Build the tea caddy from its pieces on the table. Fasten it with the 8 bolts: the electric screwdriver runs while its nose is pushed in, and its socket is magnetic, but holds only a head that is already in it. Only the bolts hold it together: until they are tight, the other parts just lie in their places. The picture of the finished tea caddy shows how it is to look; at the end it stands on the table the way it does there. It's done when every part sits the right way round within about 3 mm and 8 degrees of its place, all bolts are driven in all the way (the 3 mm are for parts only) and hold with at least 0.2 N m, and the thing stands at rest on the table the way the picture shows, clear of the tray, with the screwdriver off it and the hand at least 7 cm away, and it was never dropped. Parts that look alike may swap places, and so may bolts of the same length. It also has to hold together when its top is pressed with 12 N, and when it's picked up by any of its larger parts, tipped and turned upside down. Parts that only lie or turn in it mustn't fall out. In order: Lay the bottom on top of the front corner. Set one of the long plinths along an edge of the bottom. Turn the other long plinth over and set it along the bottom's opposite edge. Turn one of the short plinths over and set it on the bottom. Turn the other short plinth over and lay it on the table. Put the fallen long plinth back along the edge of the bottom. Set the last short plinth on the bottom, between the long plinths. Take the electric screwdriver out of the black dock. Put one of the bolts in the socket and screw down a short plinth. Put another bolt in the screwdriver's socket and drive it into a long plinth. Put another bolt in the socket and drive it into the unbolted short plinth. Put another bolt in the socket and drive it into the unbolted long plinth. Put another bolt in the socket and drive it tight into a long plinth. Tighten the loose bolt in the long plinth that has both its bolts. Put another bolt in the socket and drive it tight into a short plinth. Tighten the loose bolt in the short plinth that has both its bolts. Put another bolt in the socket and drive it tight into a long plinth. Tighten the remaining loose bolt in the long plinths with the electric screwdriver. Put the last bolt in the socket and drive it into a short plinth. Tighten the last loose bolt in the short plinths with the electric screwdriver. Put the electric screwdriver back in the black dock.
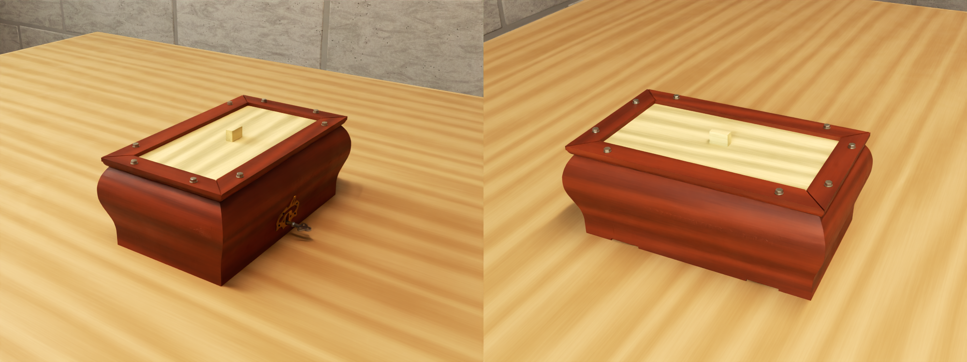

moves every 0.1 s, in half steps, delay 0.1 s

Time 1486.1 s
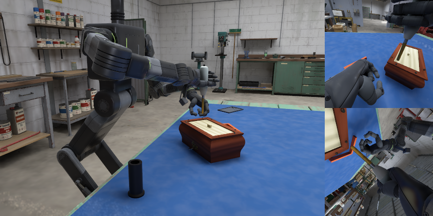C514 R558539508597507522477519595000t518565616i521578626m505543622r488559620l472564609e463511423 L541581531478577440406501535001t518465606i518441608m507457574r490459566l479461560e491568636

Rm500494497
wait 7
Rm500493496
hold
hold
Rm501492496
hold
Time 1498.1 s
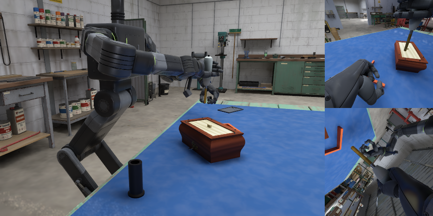C514 R565528513596507525474502597000t518566615i521578626m504542622r488559620l472564609e468514425 L557569558465584459425501566001t518465606i518441608m507457574r490459566l479461560e510541657

R551468538540494510500 L548456597510504492500
R544474532538496509500 L551458598510500492500
R533478526531496508500 L551460600510494492500
R522484517521498505500 L548464602510490492500
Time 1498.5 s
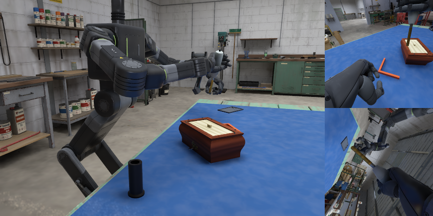C514 R575523521595506530472475593000t518566615i521578626m504542622r488559620l472564609e475528435 L568561579470589465425501566001t518465606i518441608m507457574r490459566l479461560e509529666

R512488508511500502500 L545468601510484494500
L544468599510480494500
Rl499500500 L543470589510476494500
L538474576509472495500
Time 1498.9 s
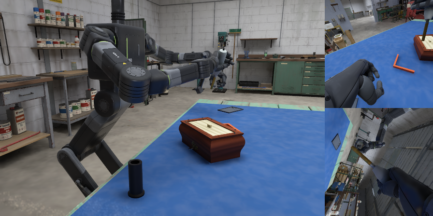C514 R577522522595505531472470591000t518566615i521578626m504542622r488559620l471564609e476531437 L578555599479592467417501555001t518465606i518441608m507457574r490459566l479461560e505515673

L528482556507470495500
L519488538505468496500e494390517
Rl501500500 L509492518504474499500e504382505
Re501504502 L502494506502486499500
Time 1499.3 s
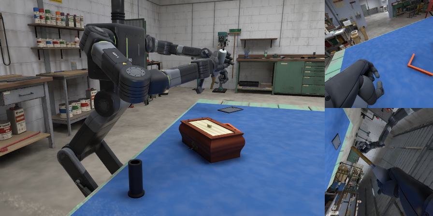C514 R577522522595505531472470591000t518566615i521578626m504542622r488559620l471565609e476531437 L583552607488594467407501537001t518465606i518441608m507457574r490459566l479461560e504496676

Re499502503 Le504476499
hold
hold
hold
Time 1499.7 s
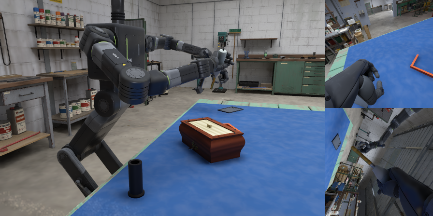C514 R577522522595505531472470591000t518566615i521578626m504542622r488559620l471565609e476532438 L583553607489594467407501536001t518465606i518441608m507457574r490459566l479461560e504493676

hold
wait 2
B501503500
B503512500
B505524499
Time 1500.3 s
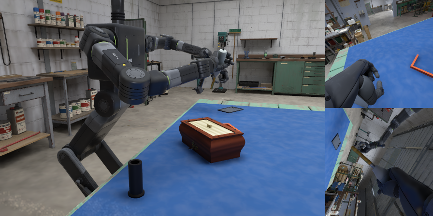C514 R577522522595505531472470591000t518566615i521578626m504542622r488559620l471565609e477532440 L584552608489594468407501536001t518465606i518441608m507457574r490459566l479461560e505493677

B507536499
R504500511 B509545499
B510551499
B511554499
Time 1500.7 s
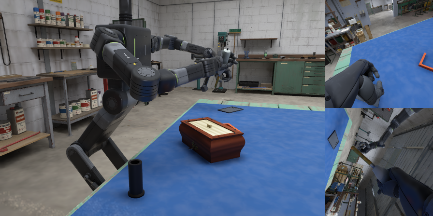C514 R587522539595505531472470591000t518566615i521578626m504542622r488559620l471565609e487532455 L594553624488594467407501536001t518465606i518441608m507457574r490459566l479461560e515493693

B511553499
B510549499
B509543499
B507533499
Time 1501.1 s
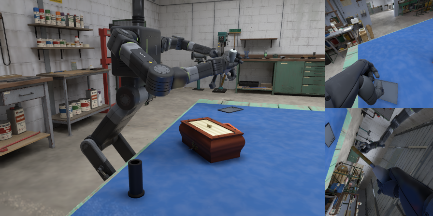C514 R599522557595505530473470592000t518566615i521578626m504542622r488559620l471565609e498532474 L607553643488594467407501536001t518465606i518441608m507457574r490459566l479461560e527492711

B505522499
B502511500
hold
hold
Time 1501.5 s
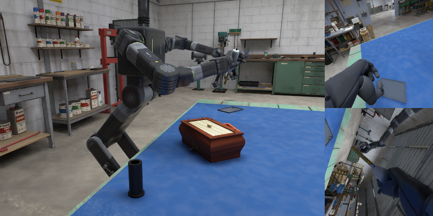C514 R602522562595505530473470591000t518566615i521578626m504542622r488559620l471565609e500533479 L610553648488594467407501536001t518465606i518441608m507457574r490459566l479461560e531492716

hold
hold
hold
hold
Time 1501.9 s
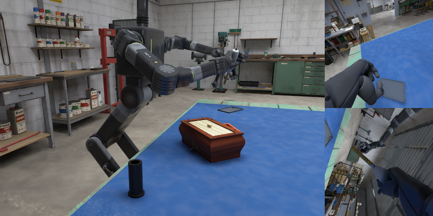C514 R602522562595505530473470591000t518566615i521578626m504542622r488559620l471565609e501532479 L610553648488594467407501536001t518465606i518441608m507457574r490459566l479461560e531493716

hold
hold
hold
hold
